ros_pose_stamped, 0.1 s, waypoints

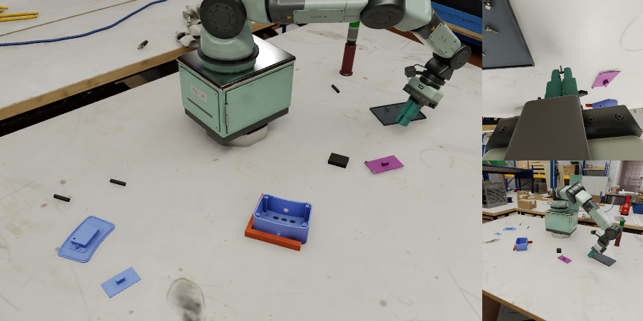R 327 360 50, -12 -49 -86, 97 -23 -1, 6. Camera 875 -688 816, -59 48 -65, 63 78 0
pose: {position: {x: 0.3271, y: 0.3604, z: 0.0497}, orientation: {x: 0.757, y: 0.600, z: -0.206, w: 0.159}}
gripper: {position: 0.0062}

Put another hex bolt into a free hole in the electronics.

pose: {position: {x: 0.3418, y: 0.3392, z: 0.0459}, orientation: {x: 0.712, y: 0.621, z: -0.247, w: 0.215}}
gripper: {position: 0.0035}
